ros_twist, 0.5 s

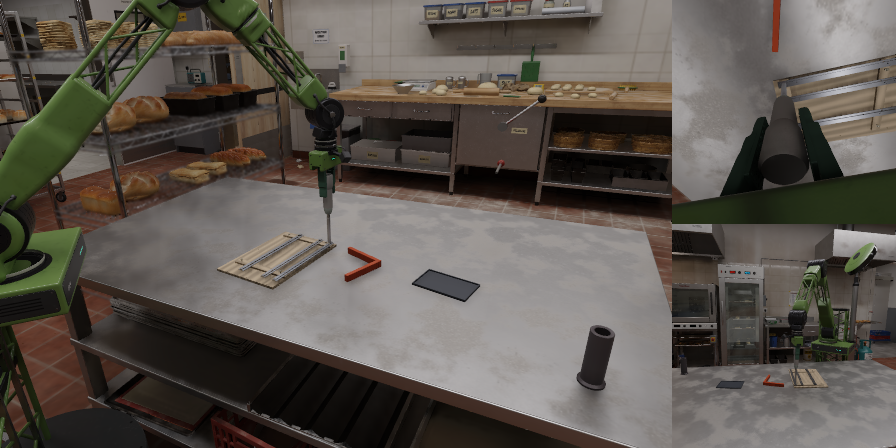R 871 62 177, 0 0 -100, -78 -62 0, 34. Base. Camera 444 -1136 601, 33 87 -38, 93 -36 -3

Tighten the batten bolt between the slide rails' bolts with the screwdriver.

twist: {linear: {x: -0.014, y: 0.019, z: 0.028}, angular: {x: 0.00, y: 0.00, z: -0.05}}
gripper: {position: 0.010}
cmd_vel: {linear: {x: 0.000, y: 0.000}, angular: {z: 0.000}}
